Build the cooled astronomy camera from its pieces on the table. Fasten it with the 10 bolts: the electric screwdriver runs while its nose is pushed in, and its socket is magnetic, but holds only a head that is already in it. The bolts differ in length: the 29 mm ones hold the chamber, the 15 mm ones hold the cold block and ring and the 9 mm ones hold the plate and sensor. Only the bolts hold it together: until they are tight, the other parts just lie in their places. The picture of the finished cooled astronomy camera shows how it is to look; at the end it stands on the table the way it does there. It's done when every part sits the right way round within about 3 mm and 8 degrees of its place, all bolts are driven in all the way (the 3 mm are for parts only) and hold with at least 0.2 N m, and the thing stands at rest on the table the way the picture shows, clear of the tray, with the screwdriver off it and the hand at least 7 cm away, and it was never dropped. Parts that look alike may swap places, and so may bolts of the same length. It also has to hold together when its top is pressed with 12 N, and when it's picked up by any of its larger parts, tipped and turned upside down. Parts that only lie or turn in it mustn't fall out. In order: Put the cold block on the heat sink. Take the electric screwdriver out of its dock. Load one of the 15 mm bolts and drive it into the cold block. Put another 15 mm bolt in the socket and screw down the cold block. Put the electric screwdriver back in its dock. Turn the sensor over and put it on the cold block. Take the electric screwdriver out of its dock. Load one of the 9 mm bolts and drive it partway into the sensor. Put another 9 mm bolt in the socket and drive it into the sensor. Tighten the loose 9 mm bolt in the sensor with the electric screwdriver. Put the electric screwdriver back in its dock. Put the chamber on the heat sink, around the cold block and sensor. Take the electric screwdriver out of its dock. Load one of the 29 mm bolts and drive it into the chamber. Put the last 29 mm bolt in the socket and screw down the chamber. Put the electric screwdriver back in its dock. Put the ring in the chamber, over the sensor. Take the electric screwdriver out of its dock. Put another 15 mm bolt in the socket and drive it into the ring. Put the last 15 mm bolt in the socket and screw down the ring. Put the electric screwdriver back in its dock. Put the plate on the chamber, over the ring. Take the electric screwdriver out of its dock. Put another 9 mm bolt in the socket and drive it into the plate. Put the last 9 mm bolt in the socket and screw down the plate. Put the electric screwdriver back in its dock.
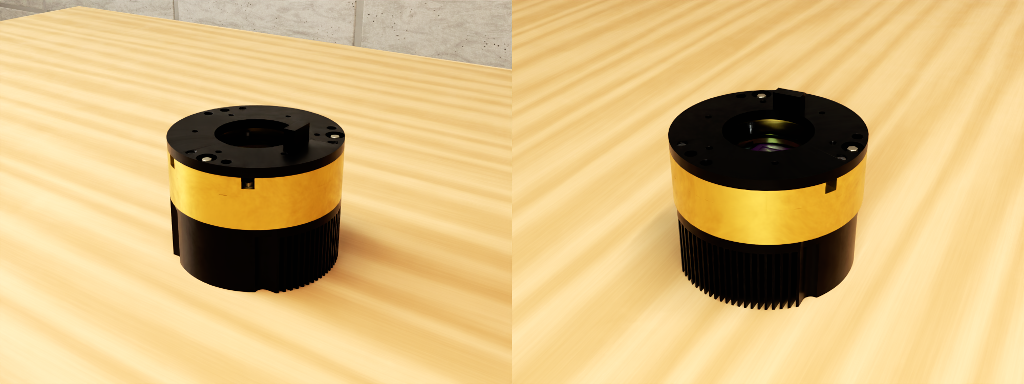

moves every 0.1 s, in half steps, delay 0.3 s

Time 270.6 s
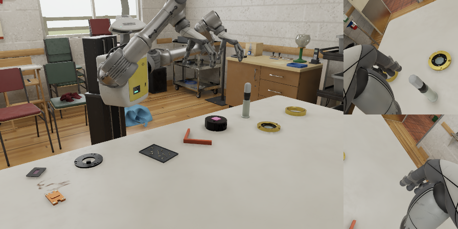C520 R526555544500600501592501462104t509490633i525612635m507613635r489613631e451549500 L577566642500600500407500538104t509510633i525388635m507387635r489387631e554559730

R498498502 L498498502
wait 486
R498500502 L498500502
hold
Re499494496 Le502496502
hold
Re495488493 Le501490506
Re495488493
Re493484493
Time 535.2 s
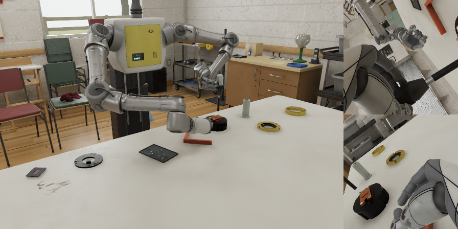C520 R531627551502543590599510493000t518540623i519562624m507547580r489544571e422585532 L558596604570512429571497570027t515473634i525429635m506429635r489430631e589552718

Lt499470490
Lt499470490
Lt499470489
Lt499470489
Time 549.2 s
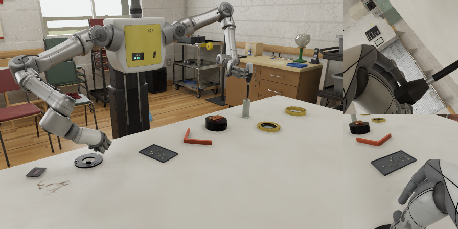C520 R419634506507585552599499489004t517536623i518565624m507547580r489544571e342557543 L602586633581510443558495581027t515473634i525429635m507429635r489429631e581507730

R400506464486500500500 Lt500470490
R398504464486500500500 Lt500470490
R400504466486500500500 Lt500470490m499509497
R402502467484498500500e493494505 Lt500470490
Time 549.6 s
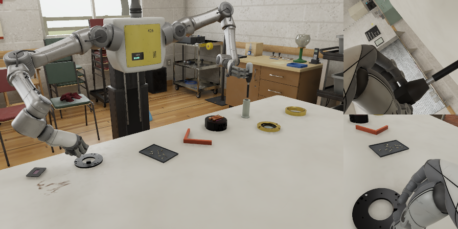C520 R401635499507590544599497489004t517536623i519566624m507547580r489544571e338553546 L602586633581510443558495581027t515473634i525429635m507429635r489429631e581507730

R402500467484498500500 Lt500470490
R406498465486500500500 Lt500470490
R414502468488500500500 Lt500470490
R431504475490500500500 Lt500470490
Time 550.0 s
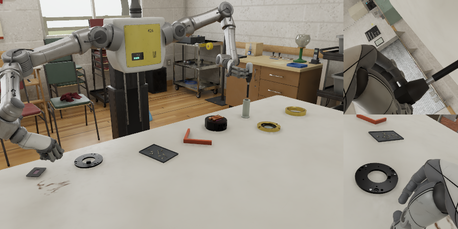C520 R379636491508594533599495490005t517536623i519566624m507547580r489544571e335552549 L602586633581510443558495581027t515473634i525429635m506429635r489429631e581507730

R452504482494500501500 Lt500470490
R472500488496500501500 Lt500470490
R488500496 Lt500470490
Lt500470490
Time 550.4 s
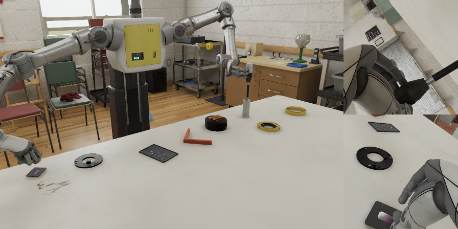C520 R362637484510596525599493490005t517536623i519566624m507547580r489544571e337555548 L602586632581510443558495581027t515473634i525429635m506429635r489429631e581507730

Lt500470490
Lt500470490
Lt500470490
Lt500470490
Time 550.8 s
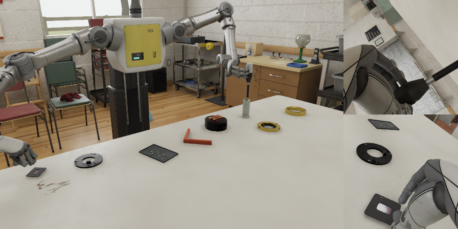C520 R360637483509597524599493490005t517536623i519566624m507547580r489544571e337555548 L602586633581510443558495581027t515473634i525429635m506429635r489429631e581507730

Lt500470490
Lt500470490
Lt500470490
Lt500470490
Lt500470490
Lt500470490
Lt500470490r501504499
Lt500470490
Lt500470490
Lt500470490
Lt500470490
Lt500470490
Lt500470490
Lt500470490
Lt500470490
Lt500470490
Lt500470490
Lt500470490
Lt500470490m500509496
Lt500470490
Lt500470490
Lt500470490
Lt500470490
Lt500470490
L499504504500500502500t500470490
L499512504t500470490
L497528504500500502500t500470490
L499542504t500470490
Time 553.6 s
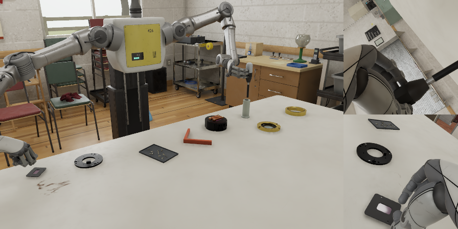C520 R360637483509597524599493490005t517536623i519566624m507547580r489544571e337555548 L602587633581511443558495581027t515473634i525429635m507429635r490429631e581507730

L499554504t500470490
L499560504t500470490
L499562504t500470490
L499558504t500470490e514556490
